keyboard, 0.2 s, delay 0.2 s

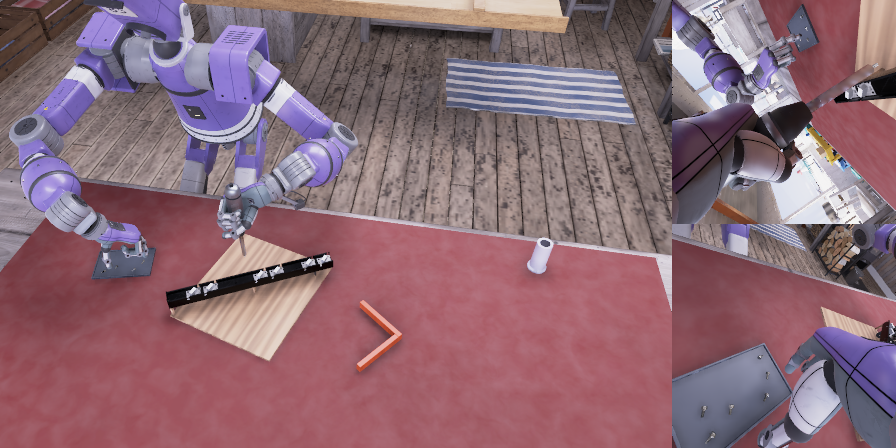R -533 1028 929, -9 99 -11, 83 14 55, 50, tips 15 2 124, 15 91 125, 7 43 74, -10 40 66. L -244 857 839, -27 18 -95, 95 -13 -30, 0, tips 36 -65 102, 20 -36 71, 5 -35 70, -9 -31 65. Base. Camera 1082, 0 70 72, 100 1 0

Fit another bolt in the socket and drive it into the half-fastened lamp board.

R> a1 L> d18 f10 s5 q1 ring -1 0 0
